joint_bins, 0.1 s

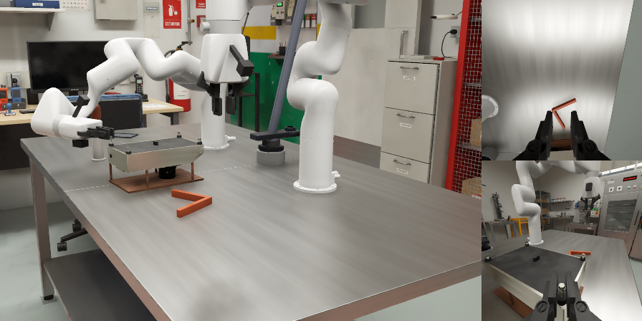R joints -153 -69 137 67 102 131 -135, 568 -45 150, -54 84 -4, 84 55 1, 11. L joints 5 -15 -23 121 -6 73 -106, 441 481 290, 0 0 -100, 100 0 0, 25. Camera 983 1499 439, -48 -84 -23, -87 50 0

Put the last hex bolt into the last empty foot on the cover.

128 128 128 128 128 128 128 20 128 128 128 128 128 128 128 72
